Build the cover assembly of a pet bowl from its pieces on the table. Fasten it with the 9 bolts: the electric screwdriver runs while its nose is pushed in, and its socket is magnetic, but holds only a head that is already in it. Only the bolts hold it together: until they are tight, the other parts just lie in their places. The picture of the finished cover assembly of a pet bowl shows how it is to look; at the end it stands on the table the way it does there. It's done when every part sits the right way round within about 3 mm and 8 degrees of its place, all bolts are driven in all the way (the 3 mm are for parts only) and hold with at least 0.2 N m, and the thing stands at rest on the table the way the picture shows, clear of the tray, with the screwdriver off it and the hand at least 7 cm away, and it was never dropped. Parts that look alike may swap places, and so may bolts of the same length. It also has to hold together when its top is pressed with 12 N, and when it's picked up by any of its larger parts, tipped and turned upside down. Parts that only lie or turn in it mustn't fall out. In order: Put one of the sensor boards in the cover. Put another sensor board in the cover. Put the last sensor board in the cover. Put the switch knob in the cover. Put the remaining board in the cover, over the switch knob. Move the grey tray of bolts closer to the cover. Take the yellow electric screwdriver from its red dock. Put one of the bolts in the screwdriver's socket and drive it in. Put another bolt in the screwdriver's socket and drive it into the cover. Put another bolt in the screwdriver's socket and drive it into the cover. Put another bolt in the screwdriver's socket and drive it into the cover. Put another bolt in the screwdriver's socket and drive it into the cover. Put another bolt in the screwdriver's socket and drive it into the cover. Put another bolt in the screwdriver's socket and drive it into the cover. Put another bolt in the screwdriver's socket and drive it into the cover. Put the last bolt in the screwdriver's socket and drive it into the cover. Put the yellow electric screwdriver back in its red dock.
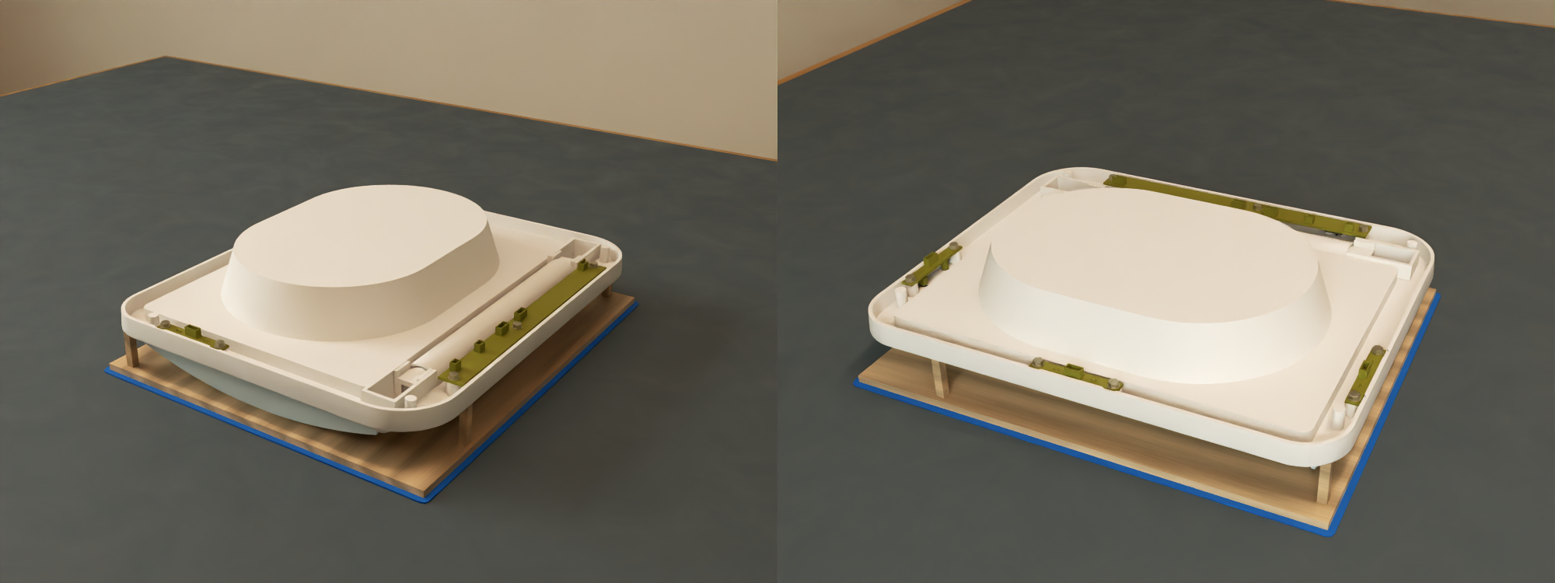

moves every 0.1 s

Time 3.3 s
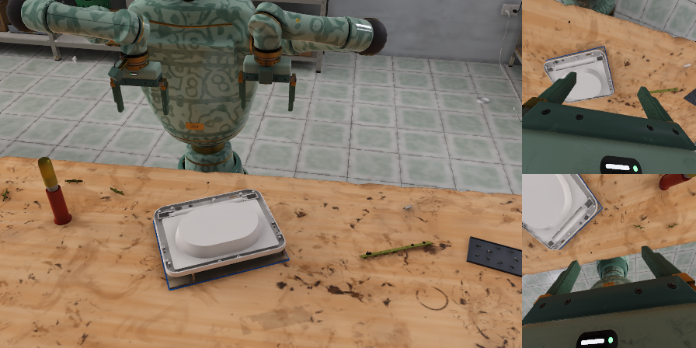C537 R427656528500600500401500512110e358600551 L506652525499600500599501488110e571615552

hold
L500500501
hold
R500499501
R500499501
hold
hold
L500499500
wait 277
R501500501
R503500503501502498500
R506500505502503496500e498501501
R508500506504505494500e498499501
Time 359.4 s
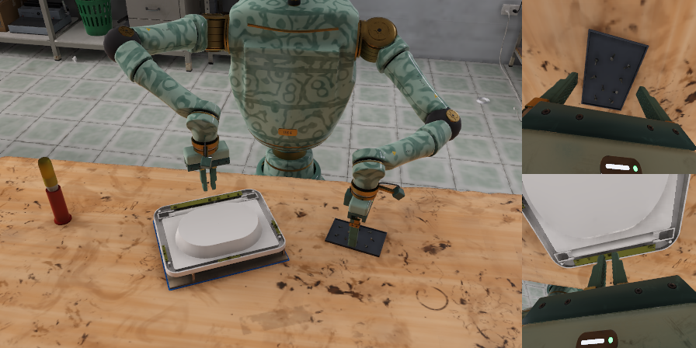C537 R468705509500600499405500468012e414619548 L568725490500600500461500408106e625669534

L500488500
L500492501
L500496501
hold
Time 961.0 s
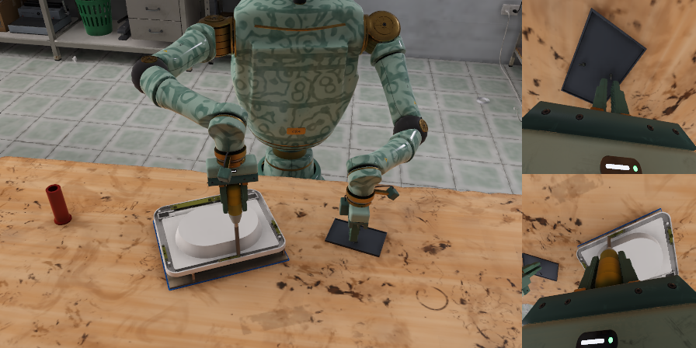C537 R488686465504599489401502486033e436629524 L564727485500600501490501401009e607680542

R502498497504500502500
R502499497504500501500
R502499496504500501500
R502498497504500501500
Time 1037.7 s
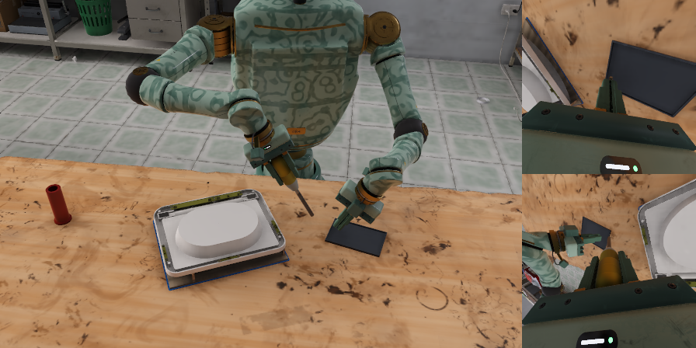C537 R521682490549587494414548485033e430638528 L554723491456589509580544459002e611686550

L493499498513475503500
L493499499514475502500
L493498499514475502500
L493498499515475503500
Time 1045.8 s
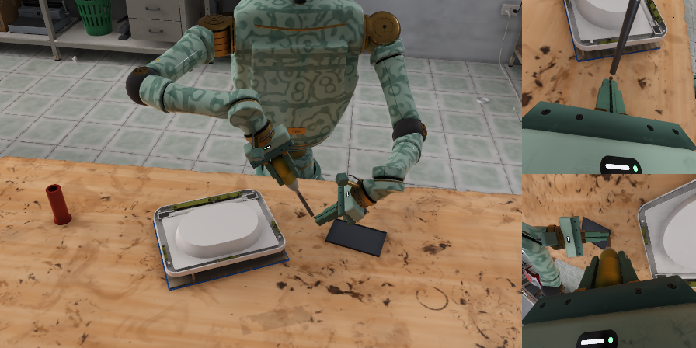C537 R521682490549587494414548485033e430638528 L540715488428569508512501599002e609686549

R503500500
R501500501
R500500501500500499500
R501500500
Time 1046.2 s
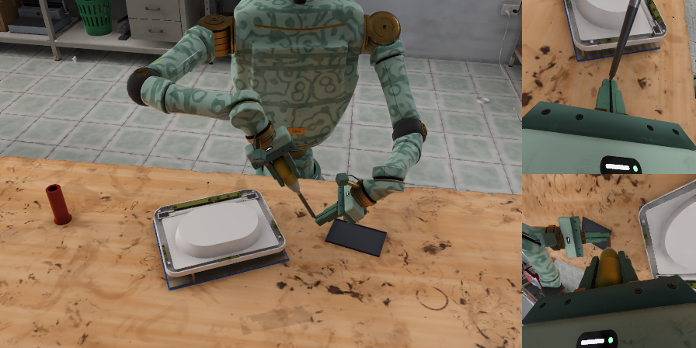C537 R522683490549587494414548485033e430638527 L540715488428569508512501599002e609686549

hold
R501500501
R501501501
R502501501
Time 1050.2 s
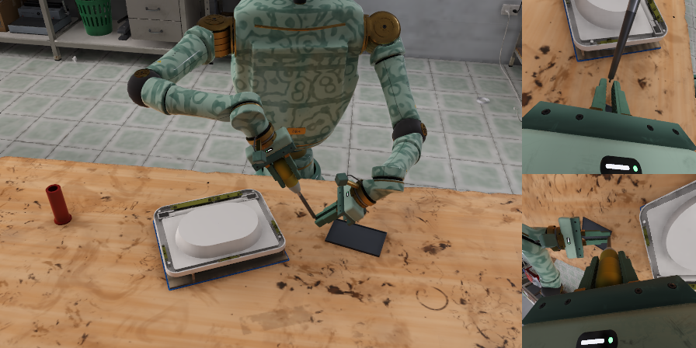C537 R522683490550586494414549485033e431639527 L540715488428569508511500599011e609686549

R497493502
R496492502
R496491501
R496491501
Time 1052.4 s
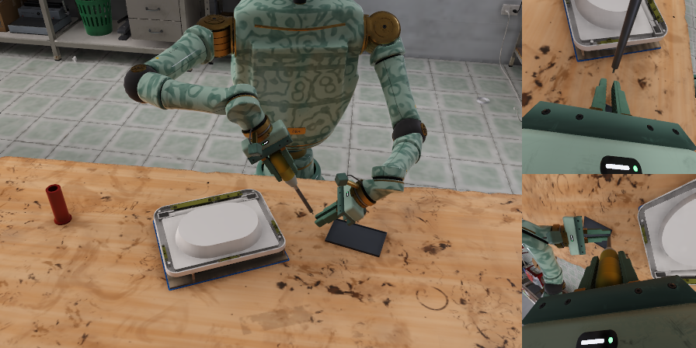C537 R520679490550586494414549485033e429636528 L540715488428569508511500599011e609686549

hold
hold
hold
hold
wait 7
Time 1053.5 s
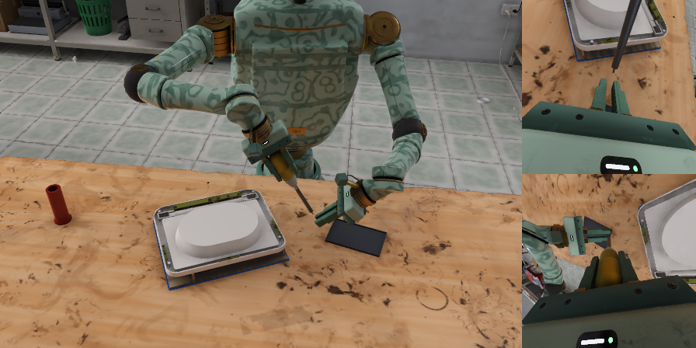C537 R520679490550586494414549485033e429636528 L540715488428569508511500599011e609686549

hold
hold
hold
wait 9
R499498501 L501498500
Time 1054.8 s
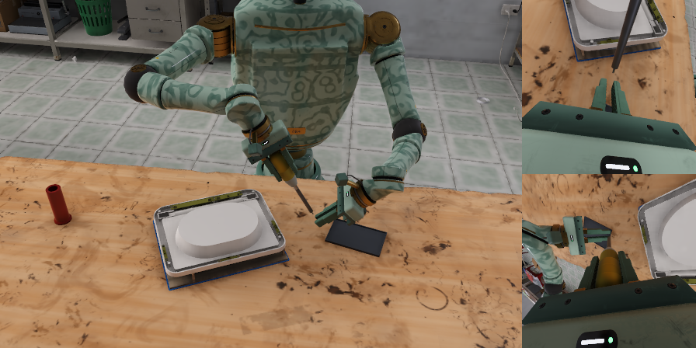C537 R520679490550586494414549485033e429636528 L540715488428569508511500599011e609686549

R497496501500500501500 L503496500
R494494501501500503500 L506493500499501500500
R488494501502500508500 L511490500496505499500
R482496502504499513500 L516488500493509497500
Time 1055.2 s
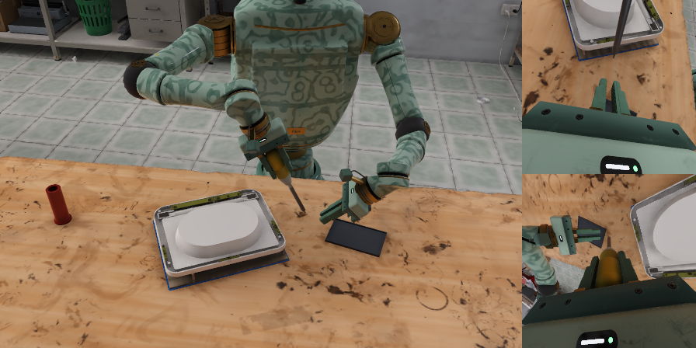C537 R515677490542591496410541486033e429633528 L544712487430571509517504599011e611684548

R478500503506499518500 L519489500488514495500
R477506504506499520500 L520490500484519494500
R482510503504499516500 L521492500483522493500
R489512501503500511500 L521493500483524493500
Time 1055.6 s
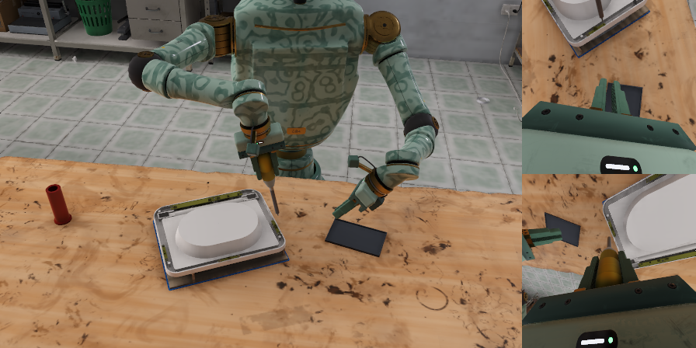C537 R507681491518598504403519487033e433627526 L553708487440579510545524586011e616680546

R495510501502500506500 L520495501483524493500e504494496
R499506501 L520496501484524492500
L520497502485525492500
L520497502486525492500
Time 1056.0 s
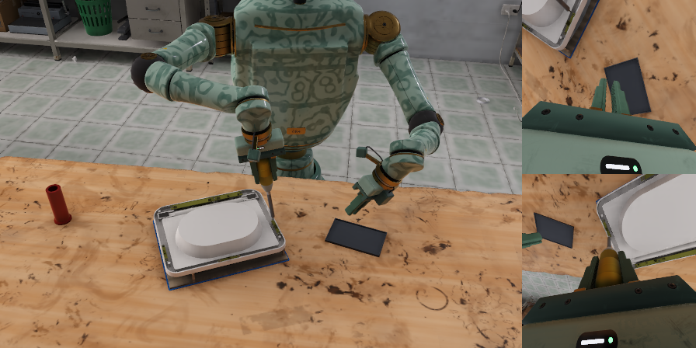C537 R506684491515599505402515487033e435627525 L561706488453588510576534555011e618677545

R500499501 L520497501487525492500
L519497501487526491500e503496498
L518498501488526491500
L518498501489527491500
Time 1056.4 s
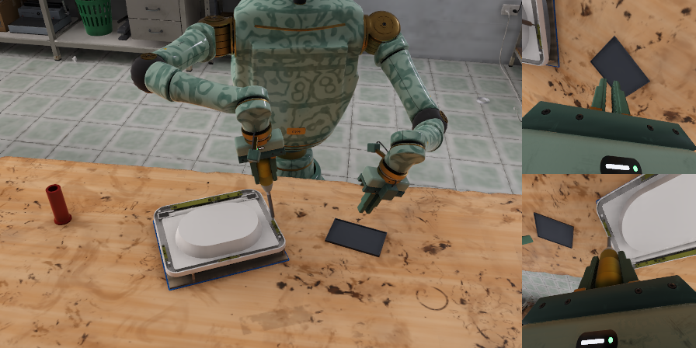C537 R506684491515599505402515487033e435627525 L569706488467594508593531520011e621675544

L518498501490527491500
L518499501491527491500e501498500
L517499501492527490500
L515498501493526490500
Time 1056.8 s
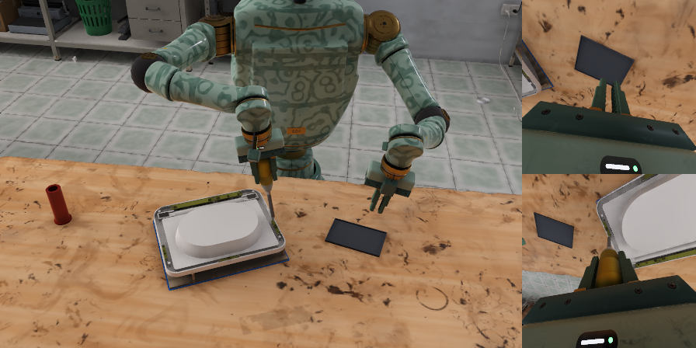C537 R506684492515599505402516487033e435627525 L577705488485599504594515471011e622674544

L514498501494526490500e508491497
L513498500495524490500e510489497
L509498500497517493500e508490497
L505498501498511496500
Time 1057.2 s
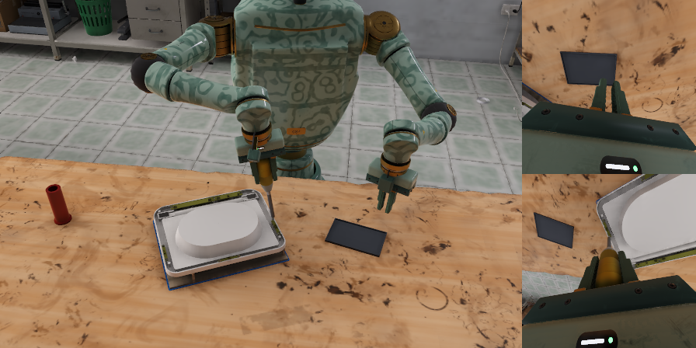C537 R506684491515599505402515487033e435627525 L582705488498600500582502442011e625670543

L503498500499505498500
hold
hold
hold
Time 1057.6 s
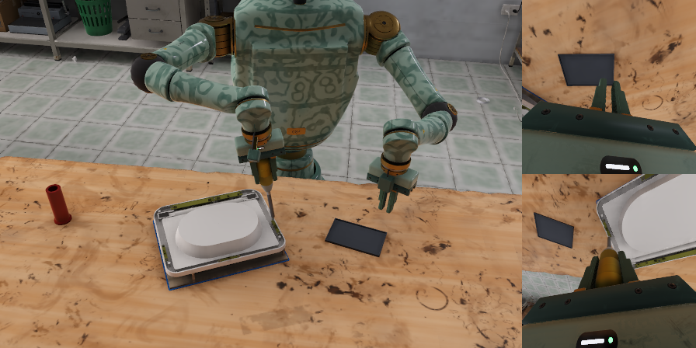C537 R506684491515599505402516487033e435627525 L583704488499600500580500440011e626670543

hold
hold
hold
hold
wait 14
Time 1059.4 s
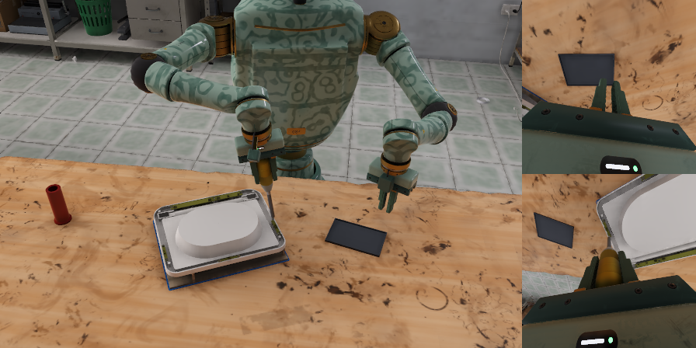C537 R506684491515599505402516487033e435627525 L582704488499600500580501440011e626670543

hold
hold
hold
hold
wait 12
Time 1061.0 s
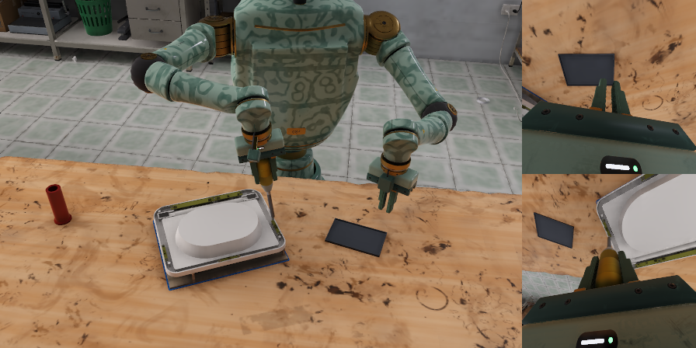C537 R506684491515599505402515487033e435627525 L582704488499600500580501440011e626670543

hold
hold
hold
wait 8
R500500501
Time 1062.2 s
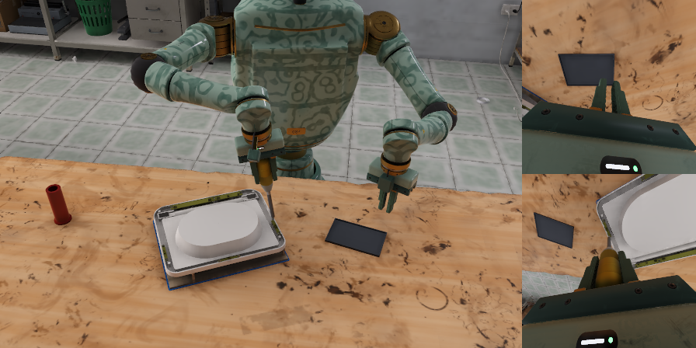C537 R506684491515599505402515487033e435627525 L582704488499600500580501440011e626670543

R500501502
R500501502
R500501501
R500501500
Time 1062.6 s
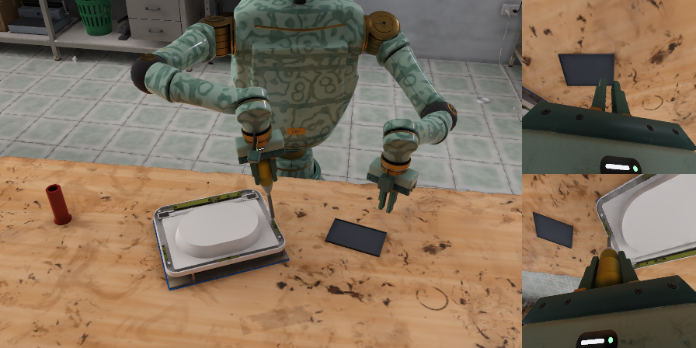C537 R506685492515599505402515487033e435628525 L582704488499600500580501440011e626670543

R500501500
hold
R500500501
hold
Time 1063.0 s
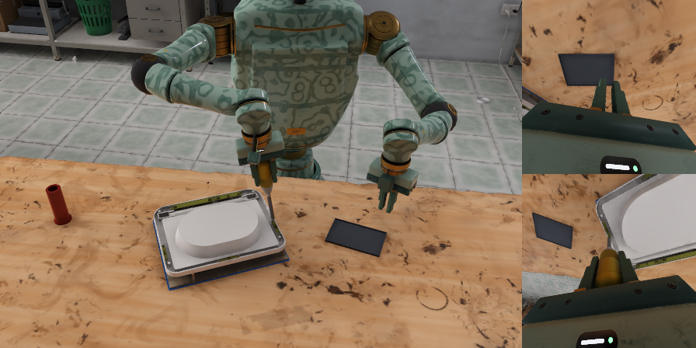C537 R506686492515599505402515487033e435628525 L582704488499600500580501440011e626670543

R500500501
hold
R500499501
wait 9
R499499500
R499500500
hold
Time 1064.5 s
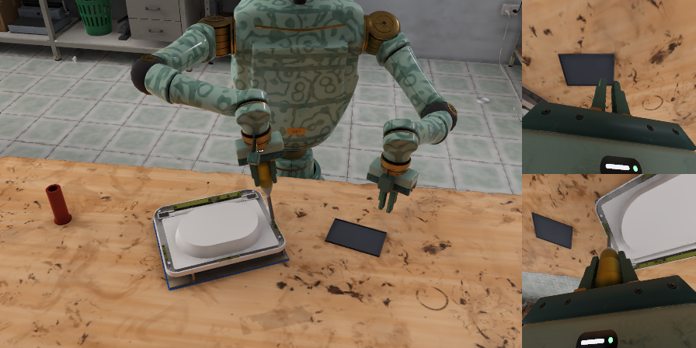C537 R506686492515599505402516487033e435628525 L582704488499600500580501440011e626670543

R499499501
hold
hold
R499498500
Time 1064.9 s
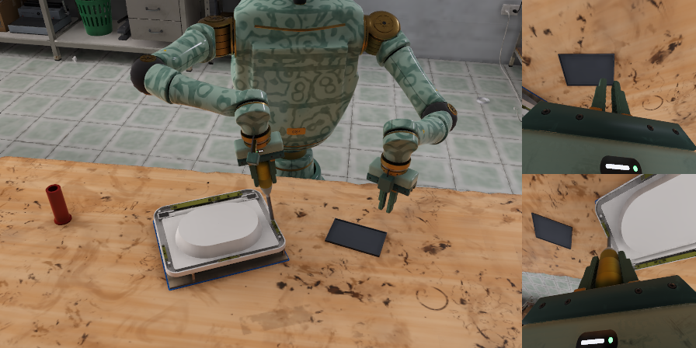C537 R506686492515599505402516487033e435629525 L582704488499600500580501440011e626670543

hold
R499499500
R498499500
hold
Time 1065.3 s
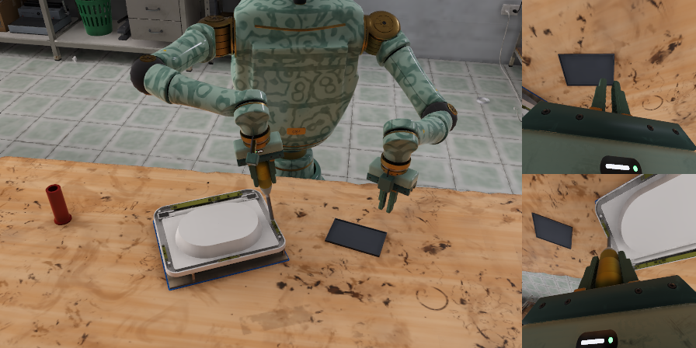C537 R506686491516599505402516487033e434629525 L583704488499600500580501440011e626670543

hold
hold
R501500501499500502500
R504499501499500503500
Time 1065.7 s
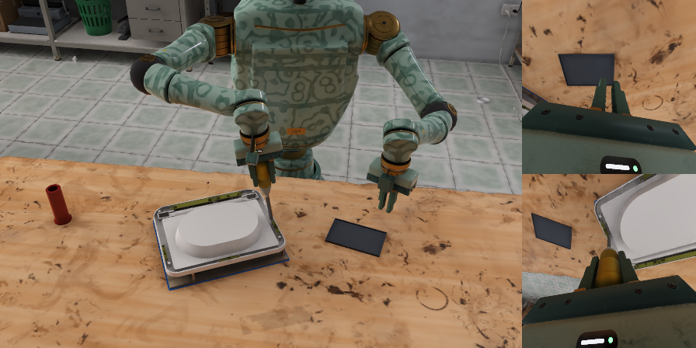C537 R505686491515599505402515487033e435628525 L582704488499600500580501440011e626670543

R505499502499500503500
R505499502499500503500
R504499502498500504500
R505499502498500504500
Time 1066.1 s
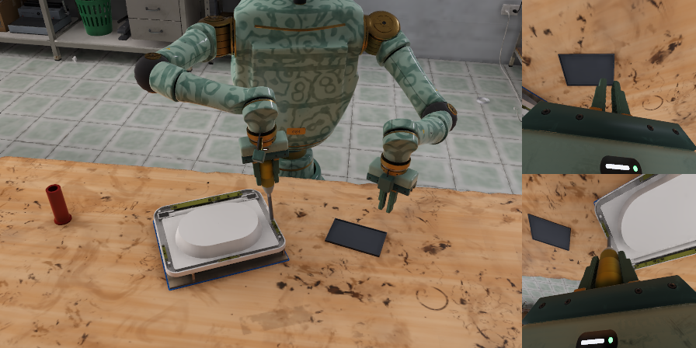C537 R507686492509600503401509487033e438626523 L582704488499600500580501440011e626670543

R505499502499500504500
R505499502499500504500
R505499503499500503500
R505499503499500503500
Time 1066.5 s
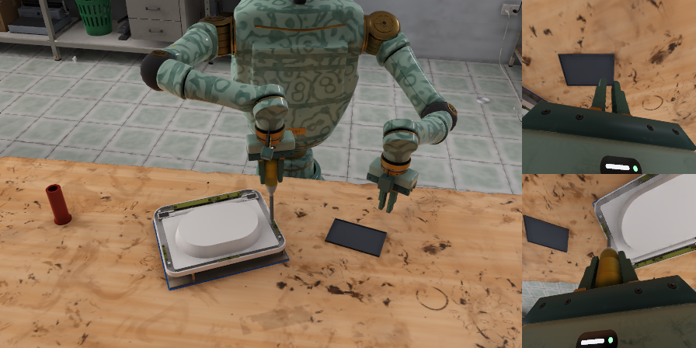C537 R510685493503600501401503487033e442624522 L582704488499600500580501440011e626670543

R505500502499500503500
R503500501499500502500
R502501501
hold
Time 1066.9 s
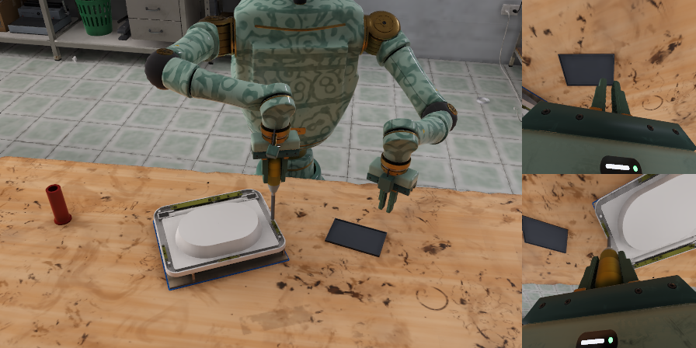C537 R511686493499600500401499486033e445623521 L582704488499600500580501440011e626670543

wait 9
R500500500
R500499500
R499498499500500498500
R497498499501500497500
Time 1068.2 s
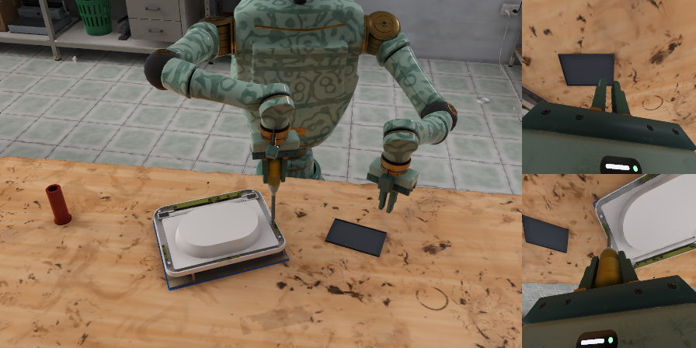C537 R511685493501600500401501486033e444623521 L583704488499600500580501440011e626670543

R495497498502500495500
R493497497502500493500
R491498497502500492500
R492499498502500493500
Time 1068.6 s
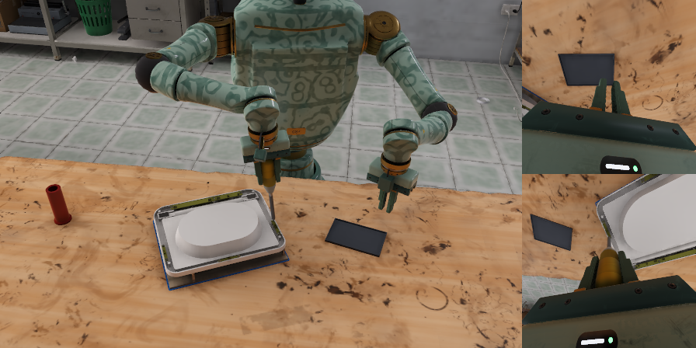C537 R508685491512599504402512487033e438626523 L582704488499600500580501440011e626670543

R494499499502500495500
R497499500
hold
hold
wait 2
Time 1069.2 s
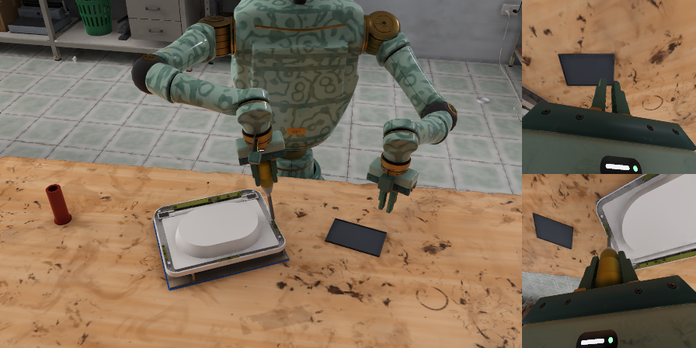C537 R507685491515599505402515487033e436628524 L582704488499600500580501440011e626670543

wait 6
R500499501500500499500
hold
R500500501
hold
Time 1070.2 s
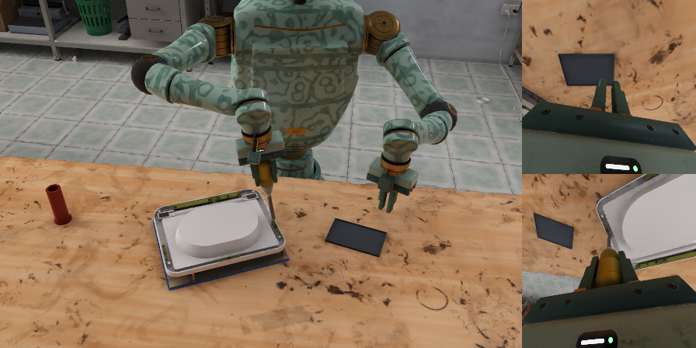C537 R506685491515599505402516487033e435628525 L582704488499600500580501440011e626670543

R500500501
R500500501
R500500501
R500500501
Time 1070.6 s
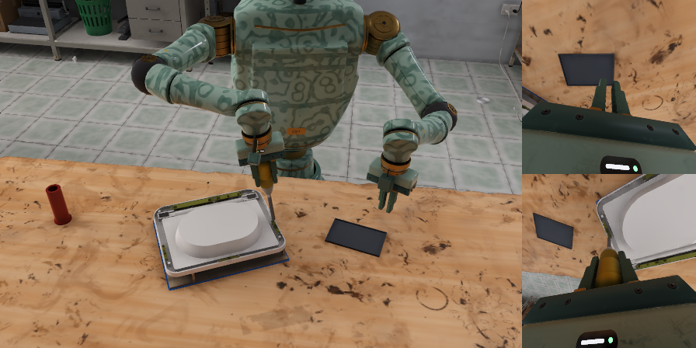C537 R507686491515599505402516487033e435628525 L582704488499600500580501440011e626670543

R500501501
R500499501
hold
hold
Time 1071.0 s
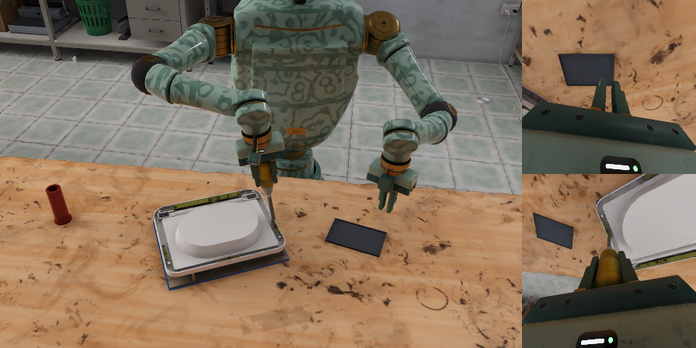C537 R507686491515599505402516487033e435628525 L582704488499600500580501440011e626670543

hold
hold
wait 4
R499499500
hold
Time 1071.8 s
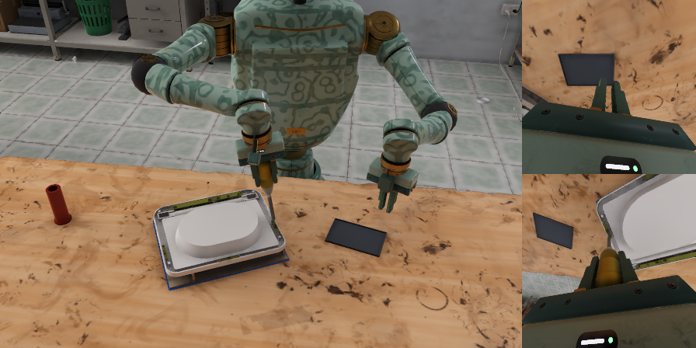C537 R507686491515599505402516487033e435628525 L582704488499600500580501440011e626670543

R499500500
R499500500
R498500500
hold
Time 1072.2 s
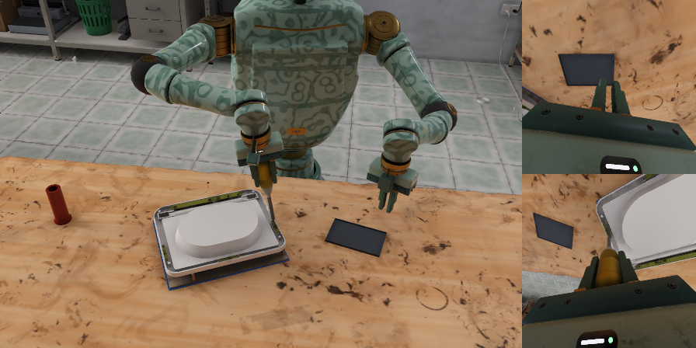C537 R506686491516599505402517487033e435629525 L582704488499600500580501440011e626670543

R499500500
R499500500
hold
R498500500
hold
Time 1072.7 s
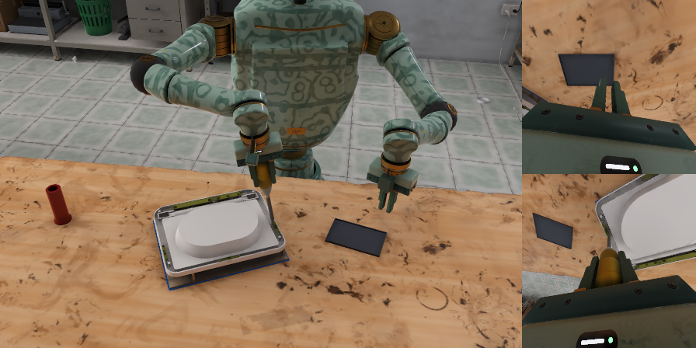C537 R505686491516599505402517487033e434629525 L582704488499600500580501440011e626670543

hold
R500499500
R501499500499500502500
R503499501499500503500
R505499502499500503500
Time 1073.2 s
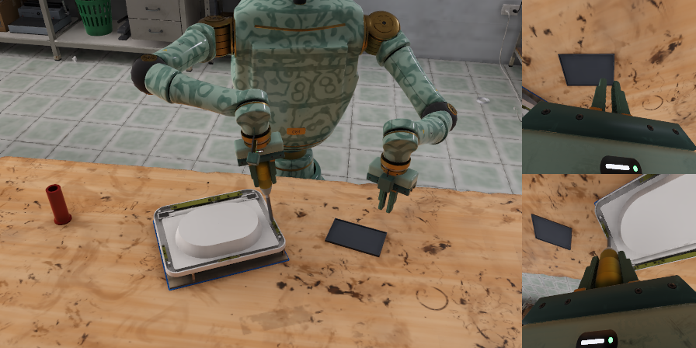C537 R506686491514599505402515487033e436628524 L582704488499600500580501440011e626670543

R505499502499500503500
R505499502499500503500
R505499503498500504500
R505499503498500504500
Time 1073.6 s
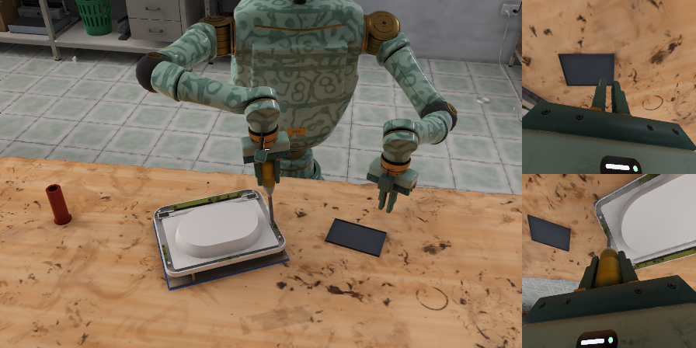C537 R508686491509600503401509487033e439626523 L582704488499600500580501440011e626670543

R505500502499500503500
R505500502499500503500
R505500502499500503500
R505500503499500503500
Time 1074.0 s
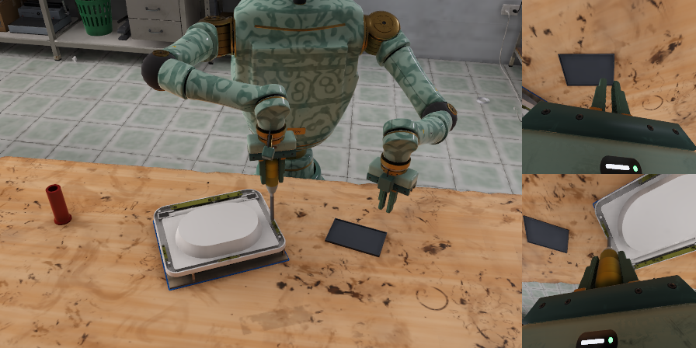C537 R510685492502600500401502487033e443624522 L582704488499600500580501440011e626670543

R504500502499500502500
R503500502
R501501501
hold
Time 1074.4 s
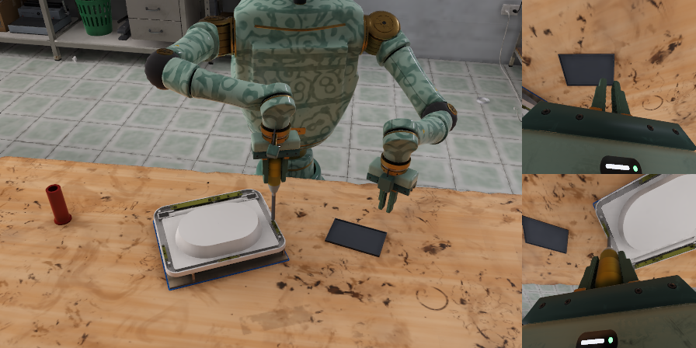C537 R511685493500600499401500486033e445623521 L582704488499600500580501440011e626670543

hold
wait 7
R499500501
R499499502
R498498502501500499500
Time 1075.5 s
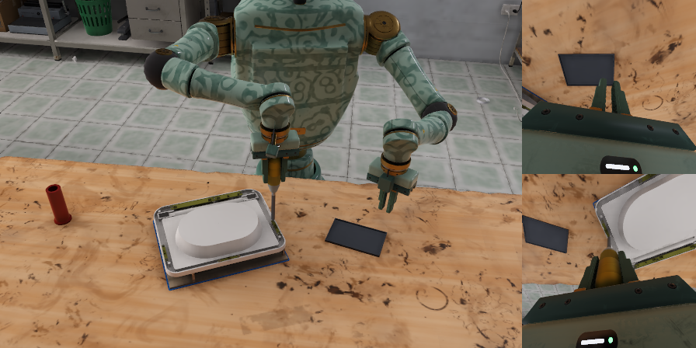C537 R511685493500600500401500486033e444623521 L582704488499600500580501440011e626670543

R497497501501500498500
R495496499502500496500
R493497498502500493500
R491498498502500492500
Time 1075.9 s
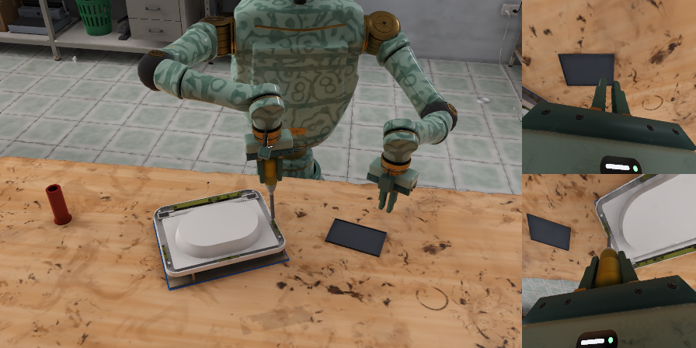C537 R509685493507600502401507487033e440625523 L583704488499600500580501440011e626670543

R491499498502500493500
R494499499502500495500
R497499500501500497500
R499499500
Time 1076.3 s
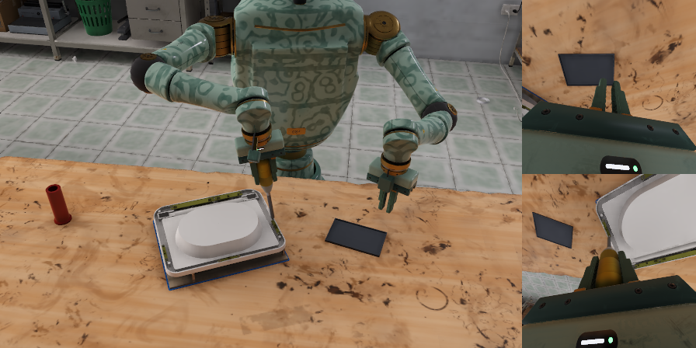C537 R506685492515599505402515487033e435627525 L582704488499600500580501440011e626670543

hold
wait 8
R500500501
hold
R500500501
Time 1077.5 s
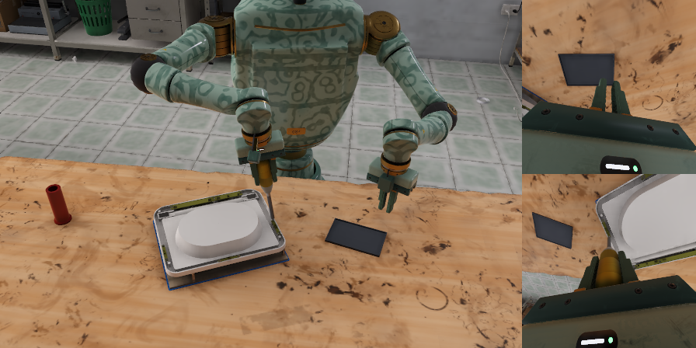C537 R506685492515599505402515487033e435628525 L582704488499600500580501440011e626670543

R500500501
R500500501
R500500500
R500500501
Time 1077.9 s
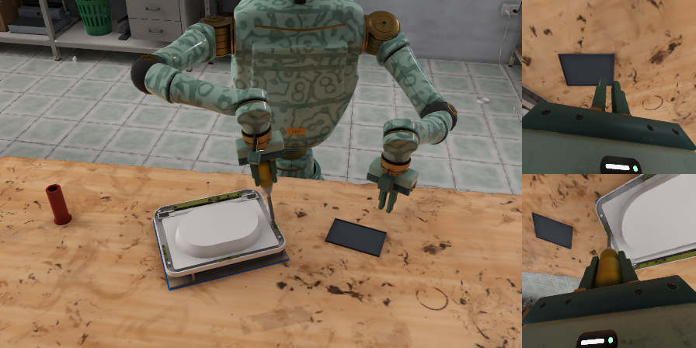C537 R506686492515599505402515487033e435628525 L582704488499600500580501440011e626670543

R500500501
R500499500
R500499501
hold
